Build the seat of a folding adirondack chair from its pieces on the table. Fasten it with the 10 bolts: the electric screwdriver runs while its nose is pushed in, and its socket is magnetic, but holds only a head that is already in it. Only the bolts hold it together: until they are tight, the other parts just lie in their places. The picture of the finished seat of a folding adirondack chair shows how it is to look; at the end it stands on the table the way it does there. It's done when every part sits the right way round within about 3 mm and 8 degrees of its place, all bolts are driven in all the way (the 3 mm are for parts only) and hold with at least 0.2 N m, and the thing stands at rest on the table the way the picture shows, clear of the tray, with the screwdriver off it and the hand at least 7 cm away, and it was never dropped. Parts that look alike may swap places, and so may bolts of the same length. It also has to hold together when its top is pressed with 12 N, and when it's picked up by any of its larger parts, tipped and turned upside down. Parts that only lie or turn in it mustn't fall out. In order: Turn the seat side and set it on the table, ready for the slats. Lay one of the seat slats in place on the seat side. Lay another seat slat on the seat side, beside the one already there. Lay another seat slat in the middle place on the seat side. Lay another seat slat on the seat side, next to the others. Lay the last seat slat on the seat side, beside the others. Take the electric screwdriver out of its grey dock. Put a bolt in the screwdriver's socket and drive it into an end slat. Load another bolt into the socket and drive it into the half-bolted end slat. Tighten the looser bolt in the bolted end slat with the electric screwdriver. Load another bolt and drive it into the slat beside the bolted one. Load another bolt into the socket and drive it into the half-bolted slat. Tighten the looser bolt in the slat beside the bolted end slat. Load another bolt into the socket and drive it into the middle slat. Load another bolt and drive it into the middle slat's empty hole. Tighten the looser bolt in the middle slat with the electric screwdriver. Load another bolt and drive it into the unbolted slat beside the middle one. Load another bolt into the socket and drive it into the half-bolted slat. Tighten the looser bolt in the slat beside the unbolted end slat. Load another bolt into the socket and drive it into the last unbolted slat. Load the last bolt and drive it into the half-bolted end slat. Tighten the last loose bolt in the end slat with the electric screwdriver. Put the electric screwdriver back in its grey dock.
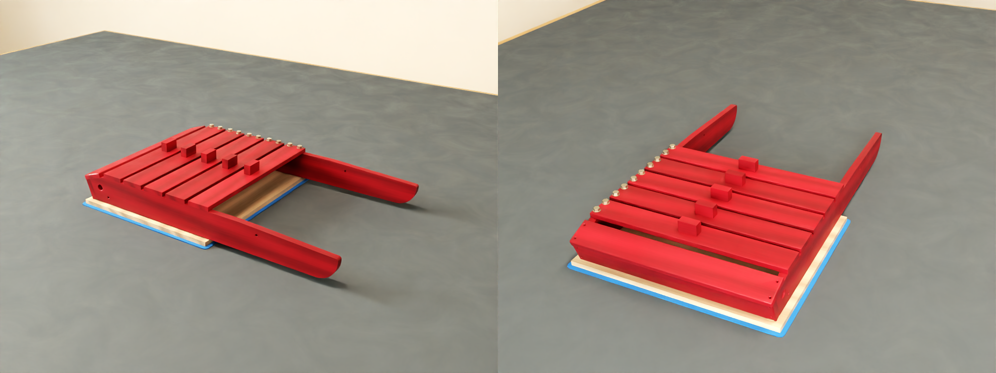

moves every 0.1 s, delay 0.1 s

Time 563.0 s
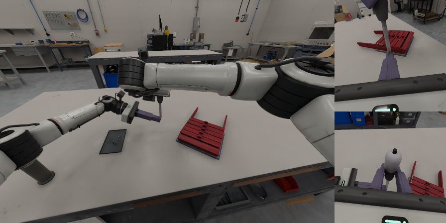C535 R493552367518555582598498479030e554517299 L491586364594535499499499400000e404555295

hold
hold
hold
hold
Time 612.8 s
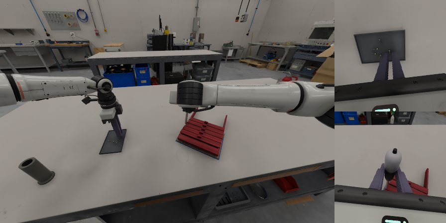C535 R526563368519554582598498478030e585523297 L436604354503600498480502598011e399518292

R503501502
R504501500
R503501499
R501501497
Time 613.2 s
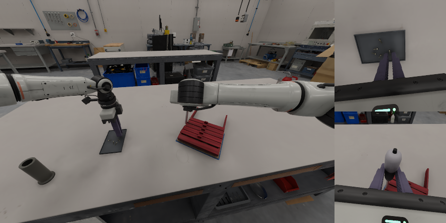C535 R526563368518554582598499479030e586524296 L436604354503600498480502598011e399518292

R500501498
R499502501
R499502502e497496501
hold
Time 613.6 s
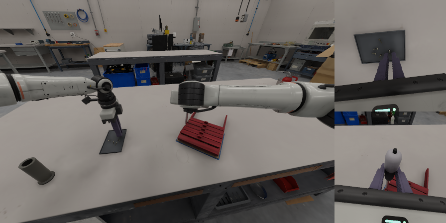C535 R526563368519554582598499479030e586524296 L436604354503600498480502598011e399518292

hold
hold
hold
hold
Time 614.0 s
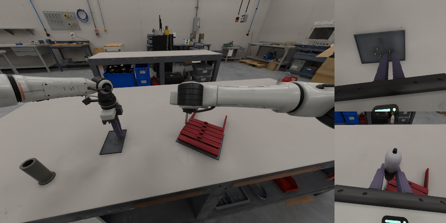C535 R526564368519554582598499478030e586523296 L436605354503600498480502598011e399519292

hold
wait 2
R500501501
R500502502
R500504502
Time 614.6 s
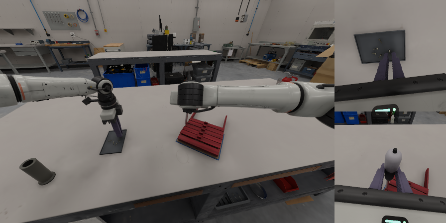C535 R526564368519554582598499478030e586524296 L436605354503600498480502598011e399519292

R501505501
R501505501
R501505502
R500504503
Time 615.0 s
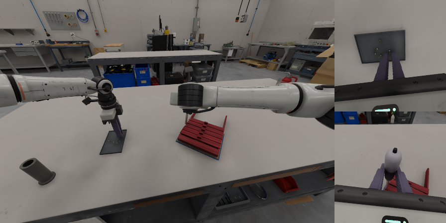C535 R526564368519554582598499479030e586524296 L436605354503600499480502598011e399519292

R497502501
R496499498
R498499497
R501499497
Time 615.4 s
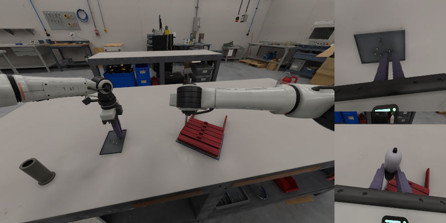C535 R526565369519553582598498478030e585524297 L436605354503600498480502598011e399519292

R503500498
R503500500
R502500502
R500500503
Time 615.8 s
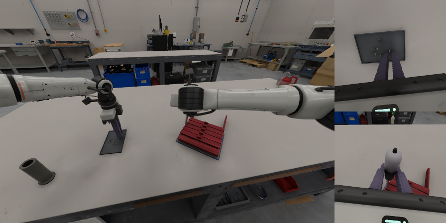C535 R526566368518553583598499479030e587525296 L436605354503600498480502598011e399519292

R497500502
R496499501
R496499498
R499499498
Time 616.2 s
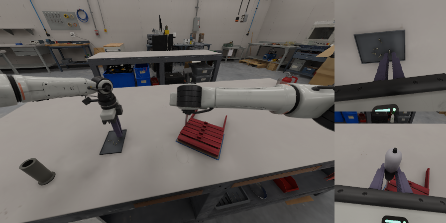C535 R526566369519554582598498478030e585524297 L436605354503600498480502598011e399519292

R501499499
R502499500
hold
hold
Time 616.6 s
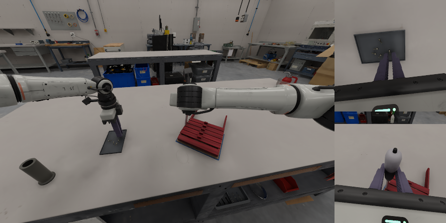C535 R526565369519554582598498479030e586525296 L436605354503600498480502598011e399519292

hold
hold
hold
hold
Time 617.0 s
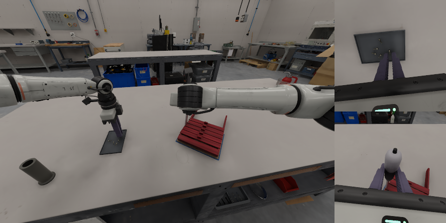C535 R526565369519554582598498479030e586525296 L436605354503600498480502598011e399519292

hold
hold
hold
hold
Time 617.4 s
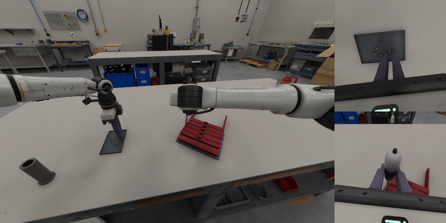C535 R526565369519554582598498479030e586525296 L436605354503600498480502598011e399519292

hold
hold
hold
hold
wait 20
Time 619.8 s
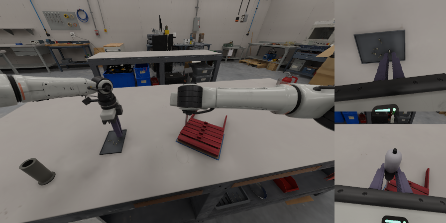C535 R526565369519554582598498479030e586524296 L436605354503600498480502598011e399519292

hold
hold
hold
hold
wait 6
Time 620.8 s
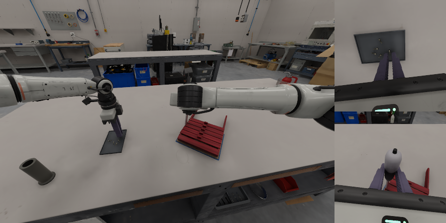C535 R526565369519554582598498479030e586524296 L436605354503600498480502598011e399519292

hold
hold
hold
hold
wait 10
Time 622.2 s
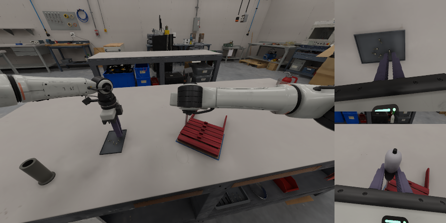C535 R526565369519554582598498479030e586525296 L436605354503600498480502598011e399519292

hold
hold
hold
hold
hold
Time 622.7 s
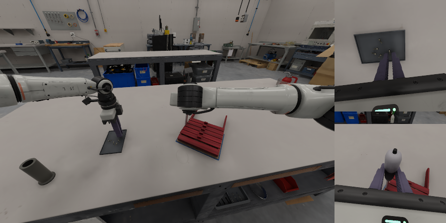C535 R526565369519554582598498479030e586525296 L436605354503600498480502598011e399519292

hold
hold
hold
hold
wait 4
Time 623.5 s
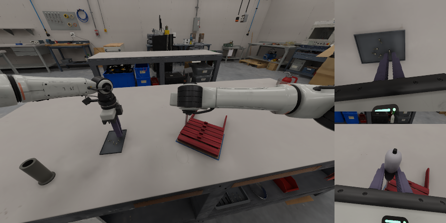C535 R526565369519554582598498479030e586524296 L436605354503600498480502598011e399519292

hold
hold
hold
hold
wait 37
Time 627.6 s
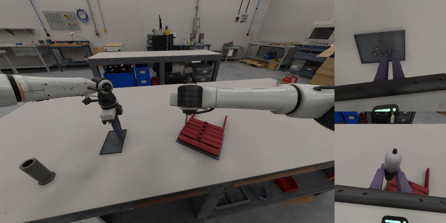C535 R526565369519554582598498479030e586524296 L436605354503600498480502598011e399519292

hold
hold
hold
hold
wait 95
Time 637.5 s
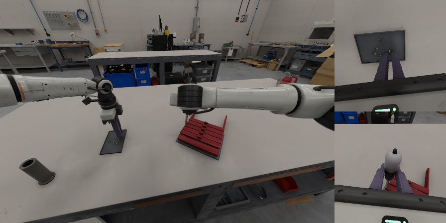C535 R526565369519554582598498479030e586524296 L436605354503600498480502598011e399519292

hold
hold
hold
hold
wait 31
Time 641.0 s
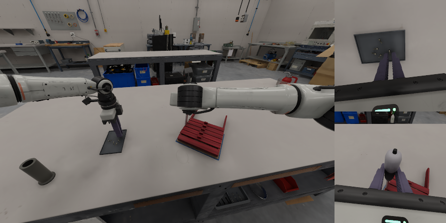C535 R526565369519554582598498479030e586524296 L436605354503600498480502598011e399519292

hold
hold
hold
hold
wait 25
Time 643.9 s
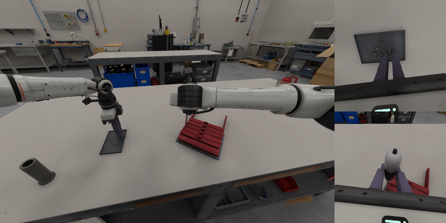C535 R526565369519554582598498479030e586525296 L436605354503600498480502598011e399519292

hold
hold
hold
hold
hold
hold
hold
hold
hold
hold
hold
hold
hold
hold
hold
hold
hold
hold
hold
hold
hold
hold
hold
hold
hold
hold
hold
hold
hold
hold
hold
hold
hold
hold
hold
hold
hold
hold
hold
hold
hold
hold
hold
hold
hold
hold
hold
hold
hold
hold
hold
hold
hold
hold
hold
hold
hold
hold
hold
hold
hold
hold
hold
hold
hold
R500500500
R500501500
hold
R500502500
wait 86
L500502500
R498502499 L500504500
L499506499
